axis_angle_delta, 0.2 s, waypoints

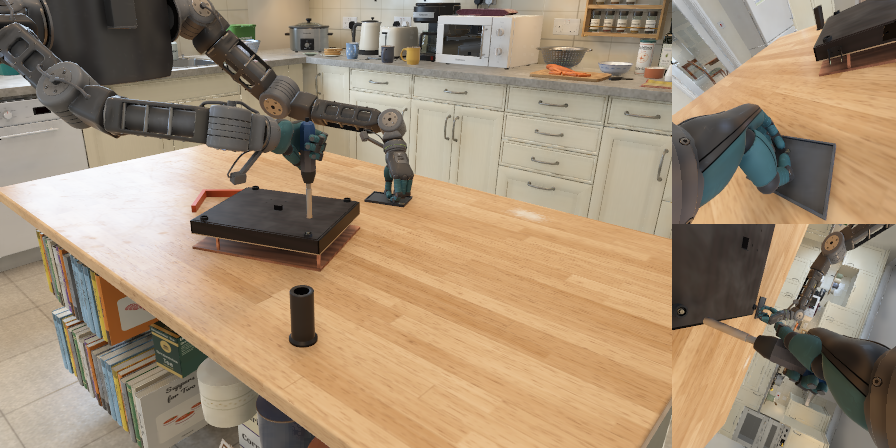R 741 59 234, 72 62 -32, -66 75 -3, 0, tips 65 96 78, 21 33 76, 5 29 62, -11 31 64. L 595 451 0, -4 -13 -99, -86 51 -3, 2, tips 18 -34 106, 18 -59 108, 6 -43 74, -10 -40 66. Base. Camera 1432 -708 521, -62 69 -38, 75 67 -1

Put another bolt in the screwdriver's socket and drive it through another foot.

right position: 0.0 0.0 0.0; rotation: -0.64 0.77 0.02 0.2; thumb: 0.0 -0.1 0.2; index: 0.1 0.0 -0.5; middle: -0.1 0.3 -0.4; ring: 0.0 0.2 -0.5
left position: 0.1 0.0 -0.3; rotation: 0.57 -0.80 -0.17 0.1; gripper: 0.2; thumb: 0.0 0.0 0.0; index: 0.0 0.0 0.0; middle: 0.0 0.0 -0.1; ring: 0.0 0.0 0.0
base: 0.0 0.0 0.0
